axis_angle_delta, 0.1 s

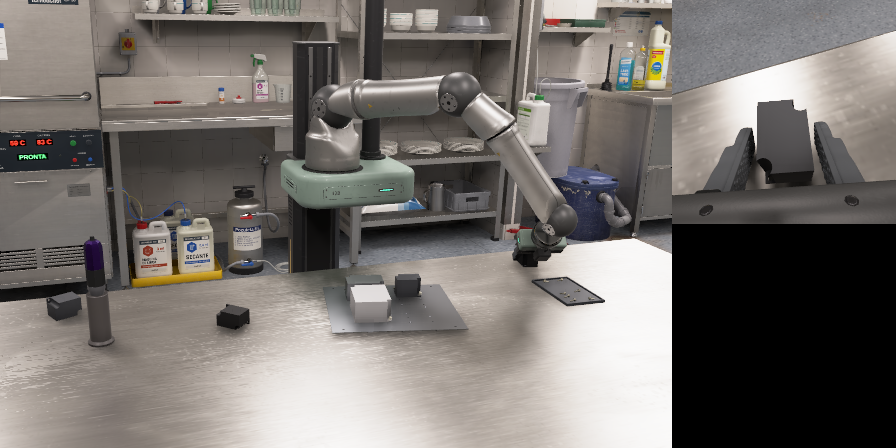R 342 427 22, -74 18 -64, 24 97 0, 50. Base. Camera 1759 -565 595, -91 31 -29, 31 95 2

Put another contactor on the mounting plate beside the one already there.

position: 0.5 -0.1 2.0; rotation: -0.67 -0.51 0.54 0.1
base: 0.0 0.0 0.0
